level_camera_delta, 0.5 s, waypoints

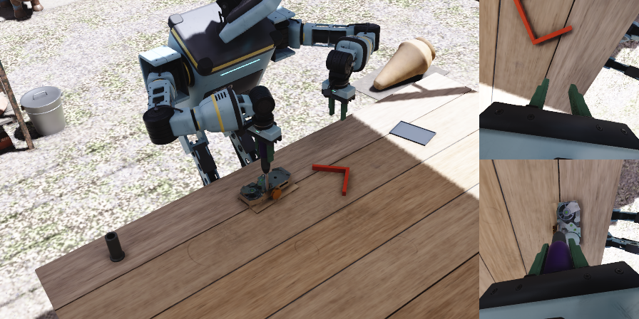R -7 1095 1404, 0 100 0, -70 0 72, 36. L 256 1106 1628, 0 100 0, -69 0 72, 39. Base. Camera 1288, -5 62 78, 100 8 0

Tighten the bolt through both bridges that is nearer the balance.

R500506500500500501490 L500500499
